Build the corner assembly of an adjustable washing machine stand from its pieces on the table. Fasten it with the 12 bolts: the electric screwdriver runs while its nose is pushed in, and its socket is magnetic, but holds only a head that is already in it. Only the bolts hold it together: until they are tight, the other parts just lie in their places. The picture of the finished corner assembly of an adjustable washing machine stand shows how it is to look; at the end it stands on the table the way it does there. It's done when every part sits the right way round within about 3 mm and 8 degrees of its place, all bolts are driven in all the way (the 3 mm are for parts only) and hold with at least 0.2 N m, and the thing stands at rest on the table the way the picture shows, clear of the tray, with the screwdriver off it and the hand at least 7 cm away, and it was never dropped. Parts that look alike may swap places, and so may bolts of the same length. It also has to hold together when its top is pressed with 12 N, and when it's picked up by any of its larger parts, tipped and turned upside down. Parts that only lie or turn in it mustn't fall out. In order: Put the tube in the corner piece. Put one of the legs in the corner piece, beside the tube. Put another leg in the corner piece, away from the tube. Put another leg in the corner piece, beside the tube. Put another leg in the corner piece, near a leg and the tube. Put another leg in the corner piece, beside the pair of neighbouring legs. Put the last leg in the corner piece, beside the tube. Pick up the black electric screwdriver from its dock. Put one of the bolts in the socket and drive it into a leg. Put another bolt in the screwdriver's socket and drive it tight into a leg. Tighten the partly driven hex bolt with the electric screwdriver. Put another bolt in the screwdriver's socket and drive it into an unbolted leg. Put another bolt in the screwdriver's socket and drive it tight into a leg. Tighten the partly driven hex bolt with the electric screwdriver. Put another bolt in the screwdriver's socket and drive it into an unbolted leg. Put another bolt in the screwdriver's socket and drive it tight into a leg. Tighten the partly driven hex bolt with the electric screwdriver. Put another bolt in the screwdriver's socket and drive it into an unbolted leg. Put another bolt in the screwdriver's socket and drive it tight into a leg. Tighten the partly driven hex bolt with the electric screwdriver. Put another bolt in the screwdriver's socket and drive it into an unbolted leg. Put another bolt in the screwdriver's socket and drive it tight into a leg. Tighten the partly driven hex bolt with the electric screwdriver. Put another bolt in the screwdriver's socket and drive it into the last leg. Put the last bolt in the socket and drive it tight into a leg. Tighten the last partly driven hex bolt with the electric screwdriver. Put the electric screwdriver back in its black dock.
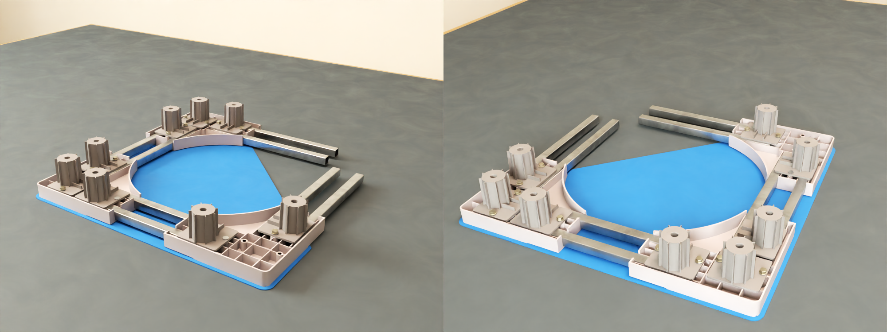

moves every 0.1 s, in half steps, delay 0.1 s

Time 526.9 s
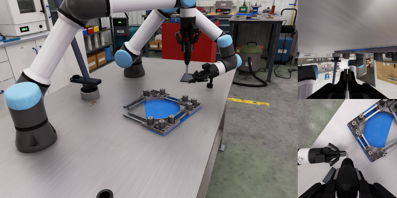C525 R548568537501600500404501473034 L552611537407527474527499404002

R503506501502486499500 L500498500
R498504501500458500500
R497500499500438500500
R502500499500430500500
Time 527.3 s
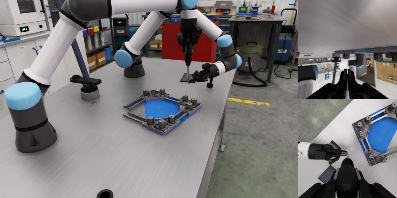C525 R548569537501600501415501448034 L552611537407527474527499404002

R503500501501428502500
R502500503500428500500
R498500504500428500500
R496498501502428499500
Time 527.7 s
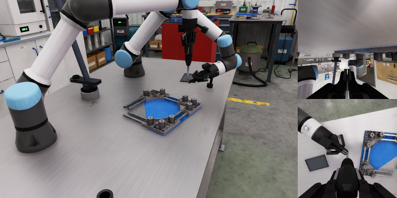C525 R549569537500600500449500414034 L552610537407527474527499404002

R498498497503430501500
R502498496503430501500
R504498499501440502500
R501498504500456500500
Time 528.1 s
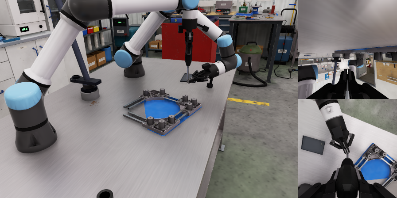C525 R549569536499600501499501400034 L552610537407527474527499404002

R498498504500488500500
R496498501502538499500
R498498497503572501500
R502498496503580501500
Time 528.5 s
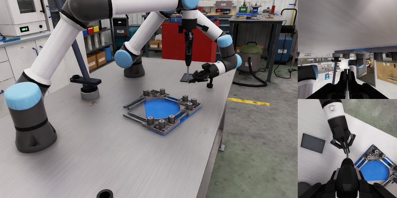C525 R548569537500600501492501400034 L552611537407527474527499404002

R504498499501582502500
R502498503500580500500
R499498503500578500500
R500498500500576500500 L500500500
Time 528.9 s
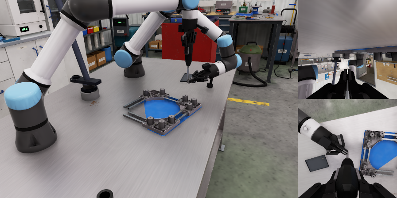C525 R549569537500600501431501428034 L552611537407527474527499404002

R500498500500576500500
R500498500500574500500
R500498500500560500500
R500498500500530500500
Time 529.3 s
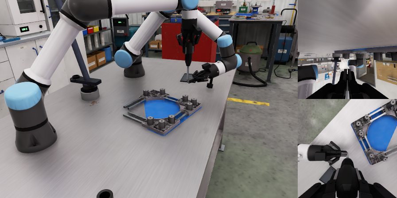C525 R549569537501600501405501469034 L552611537407527474527499404002

hold
hold
R500498500500500500500
hold
R500500500
R500502500
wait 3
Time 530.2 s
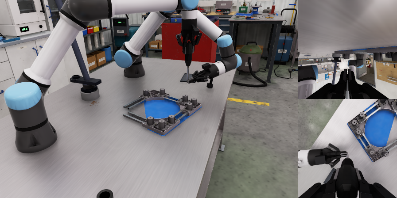C525 R549569537501600501403501476034 L552611537407527474527499404002

L500500500501500502514
R500498500 L500500500501500502509
hold
hold
hold
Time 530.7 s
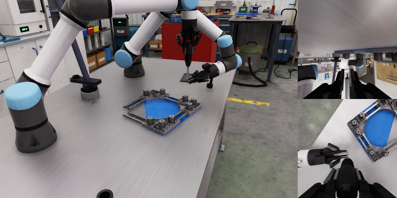C525 R549569537501600501403501476034 L552611537407527474527500404015

hold
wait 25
R497492499500502500500 L506498501
R494478494 L521494506499500498500
R481470486500504500500 L533492517498500494500
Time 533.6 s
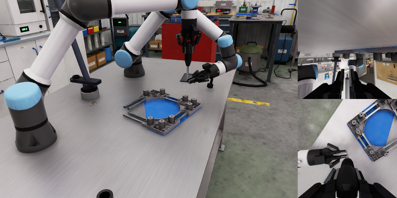C525 R548568537501600501403501477034 L553610537407527474527500404015

R456480467500512500500 L538490532496502483500
R434494448500520500500 L537492548494504470503
R421502435500524500500 L525498560494508456503
R416504431500524500500 L518502567495512446494
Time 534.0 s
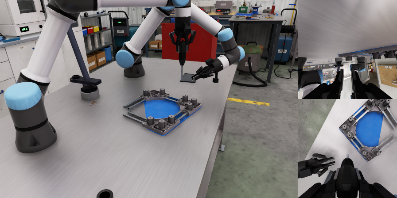C525 R538566528501600501401501488034 L561609546412541475525492403018

R415504430498524501500 L516502571494514441500
R422504430498524501500 L516504571496516443500
R430506427498524501500 L514504572498518443500
R441508426498524501500 L515504574500520442500
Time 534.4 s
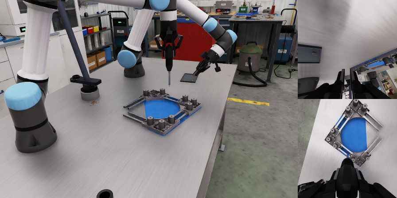C525 R518568510502600501400502508034 L565610563437575481506481402012

R450506418498524501500 L517502575502522441500
R458504412498524501500 L515502574506522443497
R466504410498524501500 L518502574508522444500
R475504408498524501500 L519502572509524446500
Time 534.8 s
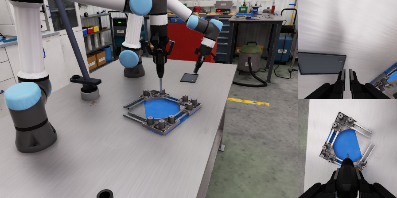C525 R509569494502600501403502525034 L568610578466594490486484402008

R485504402498524501500 L516502564510524450500
R492504395498524501500 L512504554510520457500
R497504391498524501500 L508514533508512473500
R500506395498524501500 L504518514504506488500
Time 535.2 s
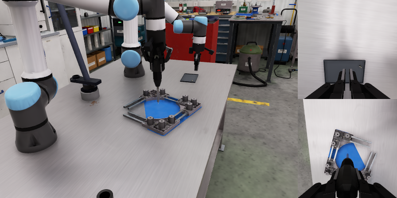C525 R506571469502600500410501544034 L572611591499600499468498405008

R499510405498522501500 L501512504501502494500
R497514420497518499500 L498504501
R500522450497512499500 L500500500502500499500
R502530474 L500500500
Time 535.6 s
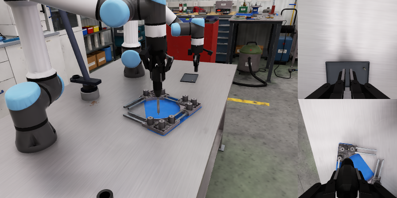C525 R506575452502600500417501556034 L572613592501600499467500406008

R502534492500502500500
R501530497
R502514499
hold
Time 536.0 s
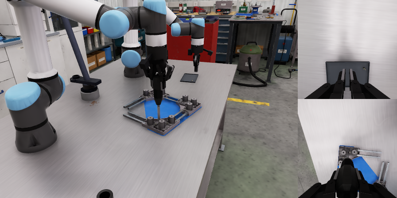C525 R506581450501600500418501557034 L572613591501600500467500406008

hold
R500498500
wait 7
R502500499
R501504497
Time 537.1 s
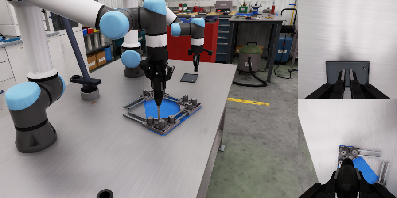C525 R506581450502600500418501557034 L572613592501600500467500406008

R501506497
R500504500
R500502500
R502502499
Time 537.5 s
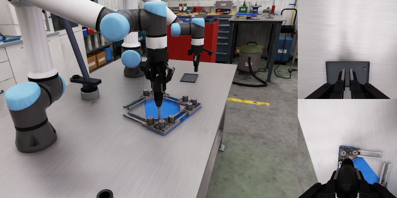C525 R506583450502600500418501557034 L572613592501600500467500406008

R502502499
hold
R500500500
R500500500
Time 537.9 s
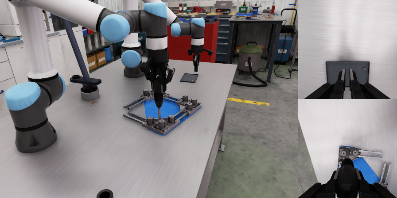C525 R506583450502600500418501557034 L572613592501600500467500406008

R500502500
R500502500
hold
R502500499
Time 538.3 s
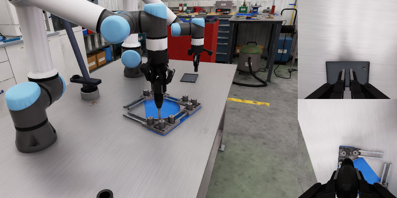C525 R506584450502600500418501557034 L572613592501600500467500406008

hold
R500502500
hold
R500498500
hold
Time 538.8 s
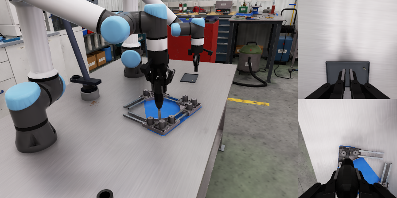C525 R507584450502600500418501557034 L572613592501600500467500406008

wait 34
L499500498500504500500
R500502500498500501500 L497502495500512500500
R500504500 L494504492500524500503
R500508500 L492506488500540500503
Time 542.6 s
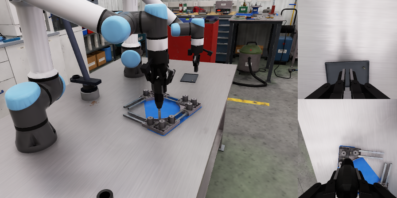C525 R507585450501600500418501557034 L571613591501600500461500408009

R499510498 L490506485500550500496
L489508483500556500500
L489508483500558500496
L490510485500558500500
